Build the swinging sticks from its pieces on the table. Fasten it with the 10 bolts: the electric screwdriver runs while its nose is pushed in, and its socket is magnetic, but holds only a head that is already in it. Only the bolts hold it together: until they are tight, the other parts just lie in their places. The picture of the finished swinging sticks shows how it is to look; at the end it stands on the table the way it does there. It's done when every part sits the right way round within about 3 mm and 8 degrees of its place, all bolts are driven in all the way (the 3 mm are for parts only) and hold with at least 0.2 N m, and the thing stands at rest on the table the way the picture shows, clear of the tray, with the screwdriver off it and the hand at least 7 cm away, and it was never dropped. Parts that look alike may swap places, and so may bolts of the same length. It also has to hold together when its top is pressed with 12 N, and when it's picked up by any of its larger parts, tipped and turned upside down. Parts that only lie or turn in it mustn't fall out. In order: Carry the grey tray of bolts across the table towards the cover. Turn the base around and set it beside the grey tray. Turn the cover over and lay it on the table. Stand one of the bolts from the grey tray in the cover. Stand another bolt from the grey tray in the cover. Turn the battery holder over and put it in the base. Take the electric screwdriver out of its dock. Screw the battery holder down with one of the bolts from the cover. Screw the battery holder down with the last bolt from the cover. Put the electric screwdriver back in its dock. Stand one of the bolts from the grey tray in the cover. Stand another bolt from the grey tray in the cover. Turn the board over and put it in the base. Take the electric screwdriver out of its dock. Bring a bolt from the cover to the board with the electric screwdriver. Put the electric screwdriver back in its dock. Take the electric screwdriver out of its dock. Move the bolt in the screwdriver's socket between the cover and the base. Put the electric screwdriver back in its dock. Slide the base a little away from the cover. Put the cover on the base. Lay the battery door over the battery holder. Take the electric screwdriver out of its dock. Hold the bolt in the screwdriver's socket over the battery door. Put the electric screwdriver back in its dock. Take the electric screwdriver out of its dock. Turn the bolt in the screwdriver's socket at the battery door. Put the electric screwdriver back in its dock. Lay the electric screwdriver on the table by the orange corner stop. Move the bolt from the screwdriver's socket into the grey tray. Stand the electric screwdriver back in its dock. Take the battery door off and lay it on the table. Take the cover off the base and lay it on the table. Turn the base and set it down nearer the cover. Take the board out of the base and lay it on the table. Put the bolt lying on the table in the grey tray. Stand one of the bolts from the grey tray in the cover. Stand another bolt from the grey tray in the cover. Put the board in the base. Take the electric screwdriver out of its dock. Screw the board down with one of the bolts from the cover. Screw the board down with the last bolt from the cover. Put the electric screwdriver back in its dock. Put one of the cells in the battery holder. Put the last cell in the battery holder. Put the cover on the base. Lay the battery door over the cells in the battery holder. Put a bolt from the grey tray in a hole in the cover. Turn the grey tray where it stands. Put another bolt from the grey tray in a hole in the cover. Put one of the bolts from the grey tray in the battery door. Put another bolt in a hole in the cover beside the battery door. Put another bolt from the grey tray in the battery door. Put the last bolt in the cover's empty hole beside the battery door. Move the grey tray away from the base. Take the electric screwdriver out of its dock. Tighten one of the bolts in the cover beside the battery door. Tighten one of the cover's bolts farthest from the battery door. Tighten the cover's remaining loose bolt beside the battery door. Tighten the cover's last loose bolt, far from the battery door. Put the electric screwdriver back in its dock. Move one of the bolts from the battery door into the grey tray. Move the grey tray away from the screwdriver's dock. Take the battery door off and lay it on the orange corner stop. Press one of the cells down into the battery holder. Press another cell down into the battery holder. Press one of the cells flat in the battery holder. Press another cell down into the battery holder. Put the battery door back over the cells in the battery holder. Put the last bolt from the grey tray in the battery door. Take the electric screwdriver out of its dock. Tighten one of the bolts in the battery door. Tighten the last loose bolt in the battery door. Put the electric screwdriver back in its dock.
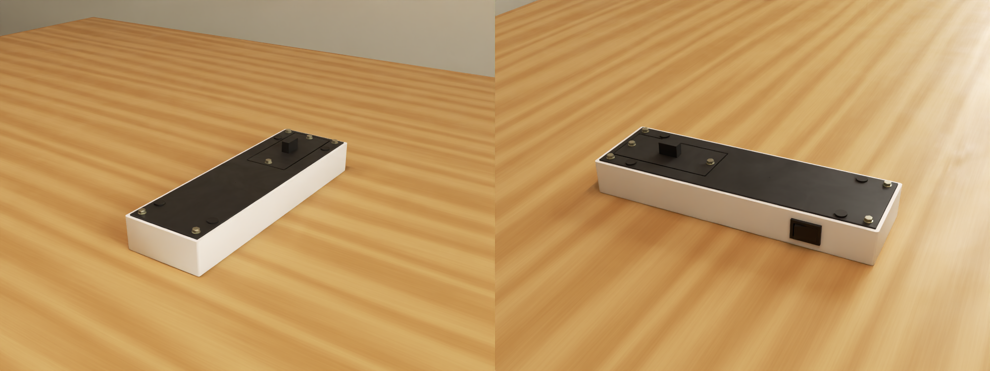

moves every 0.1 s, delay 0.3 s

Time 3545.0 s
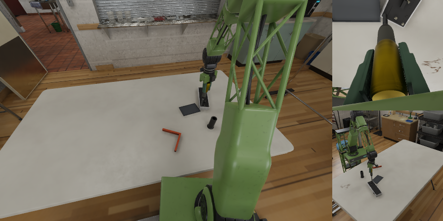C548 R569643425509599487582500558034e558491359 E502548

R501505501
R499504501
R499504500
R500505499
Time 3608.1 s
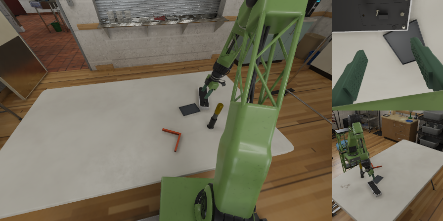C548 R571659437475597503505505400070e572501370 E502548

R500502503
R500500501500501500500
hold
hold
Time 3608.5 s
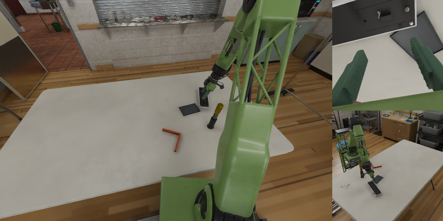C548 R570663440472596504487501401070e573505374 E502548

hold
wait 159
R500501500501498499496
R502502500502492498500
R503504500503486496493
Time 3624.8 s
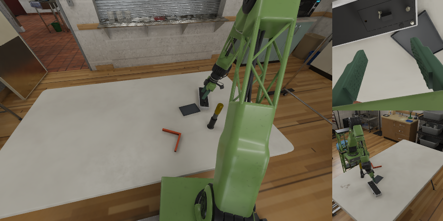C548 R570663440472596504486501401070e573505374 E502548

R506506501504480495500
R507506501504476494493
R507507501504475493500
R506507501503475493493
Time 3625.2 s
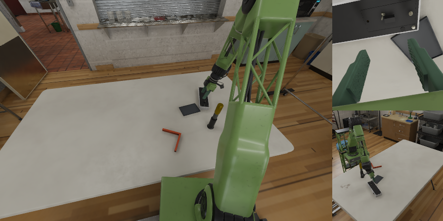C548 R571664440475597504498504400057e573505375 E502548

R506507501503474493500
R506507501502474494492
R506507500501474494500
R507507501501475494492
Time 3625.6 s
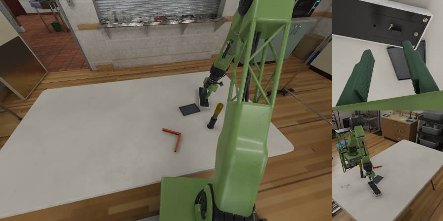C548 R574667441484599502536508407041e571507377 E502548

R506505501501477494500
R506504500501480495500
R504503500500485497500
R503501500500491498500
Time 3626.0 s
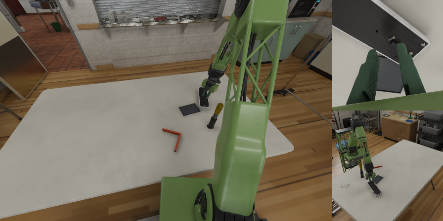C548 R577670441493600500570505429023e570509379 E502548

R501501500500496499500
R501500500500498499500
hold
hold
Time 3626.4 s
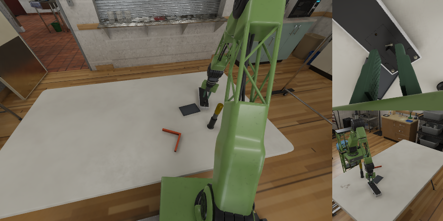C548 R579672441498600499585501448024e569509380 E502548

hold
hold
hold
hold
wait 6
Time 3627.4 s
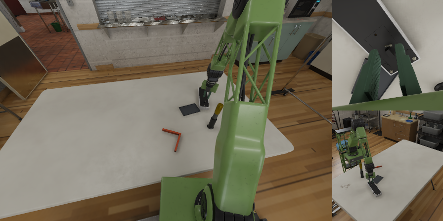C548 R579672441499600499586500449024e569509380 E502548

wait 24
R500502500500500500494
R500510500500499500500
R500517500
R500517500499499500500
R500512500
R500507501
R500504501
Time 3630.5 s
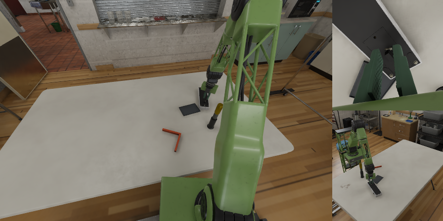C548 R579676441499600499587500450018e569512382 E502548

R500501500
hold
hold
hold
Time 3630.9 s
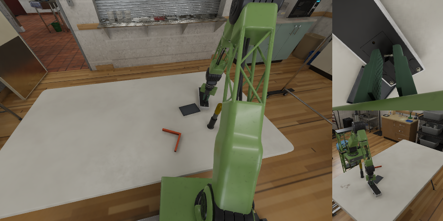C548 R579680441499600498587500451018e570515385 E502548

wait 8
R500501500
R500504500
R500505500
R500504499
R500502499
hold
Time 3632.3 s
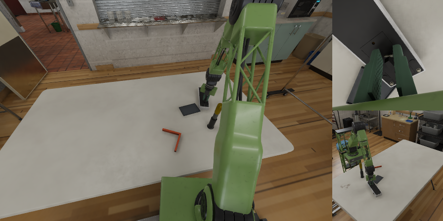C548 R579680441499600499587500451018e570515385 E502548

R500500500500500500482
R500500500
hold
hold
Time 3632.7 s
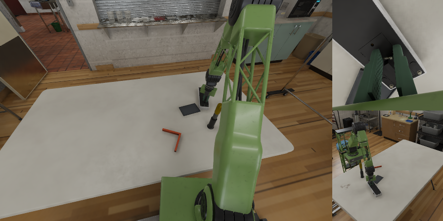C548 R579682441499600499587500451018e570516386 E502548

hold
hold
hold
hold
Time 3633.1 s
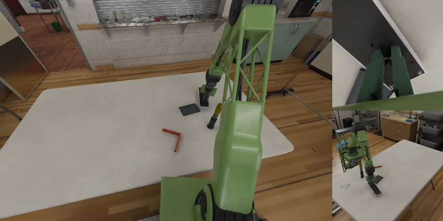C548 R579682441499600499587500451013e570516386 E502548

hold
hold
hold
R500498500
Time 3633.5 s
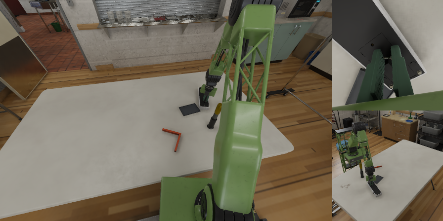C548 R579682441499600499587500451013e570516386 E502548

R500488500
R500477499
R500476499
R500482500
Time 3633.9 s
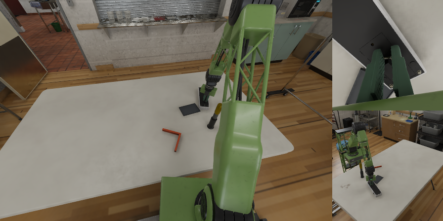C548 R579681441499600498587500451013e570516386 E502548

R500489501
R500494500
hold
hold
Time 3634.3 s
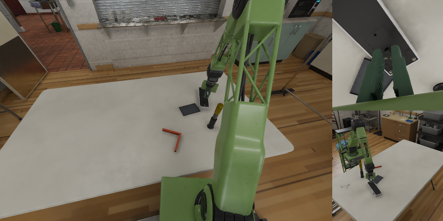C548 R579671441499600499587500451013e569510380 E502548

R500500501
hold
hold
hold
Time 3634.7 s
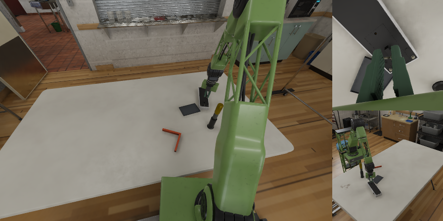C548 R579670441499600499587500451013e569509379 E502548

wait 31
R492503496500501500500
R481507491500503500500
R471510487500505500500
R466512484500507500500
R461514481500508500500
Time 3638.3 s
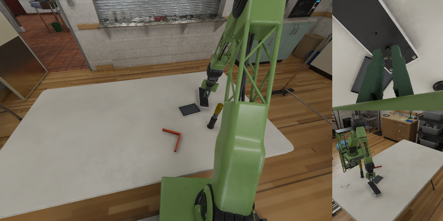C548 R578671440499600499587500450013e568509379 E502548

R459514480500508501500
R462512481500508501500
R467510483500507500500
R476509487500505500500
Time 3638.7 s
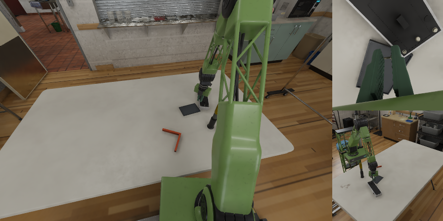C548 R563676433499600499581500441013e559509381 E502548

R486509492
R494510496500501501500
R498510498
R500510499500501500500
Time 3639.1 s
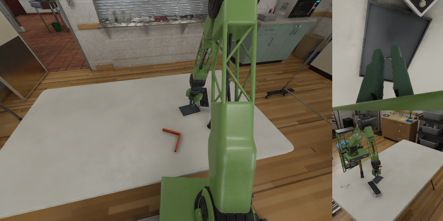C548 R549681426499600499575500433013e549510382 E502548

R501511500
R501509500
R500506500
R500503500
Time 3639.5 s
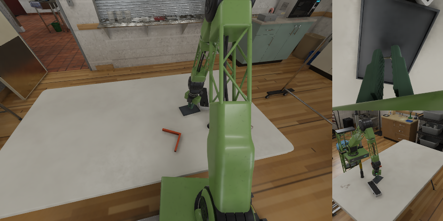C548 R547686425498600499574501432013e548513385 E502548

hold
R500500500
hold
hold
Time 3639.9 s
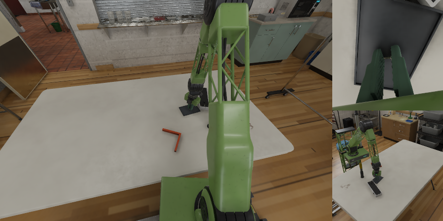C548 R547689425499600499573500432013e548515387 E502548

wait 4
R500500500500500500514
R500500500500500500507
hold
hold
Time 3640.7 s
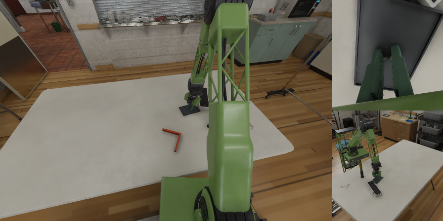C548 R547689425499600499573500432014e548515387 E502548

R500496500
R500488500
R497480499500503500500
R492475496500508500500
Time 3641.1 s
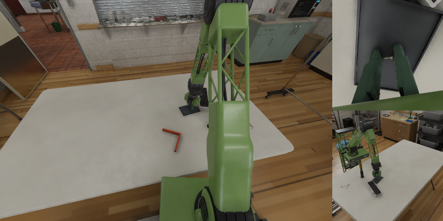C548 R547689425499600499573500432020e548515387 E502548

R486473494500514500500
R481474491500519500500
R479476490500521500540
R481479490500519500540
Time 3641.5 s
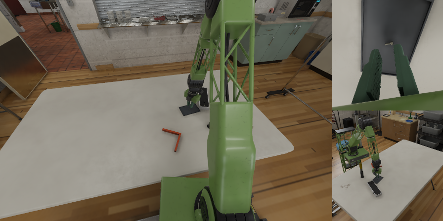C548 R545679424498600500567501426020e546509381 E502548

R484484493499515500540
R489488497499511500540
R493492498500507500540
R496496499500503500540
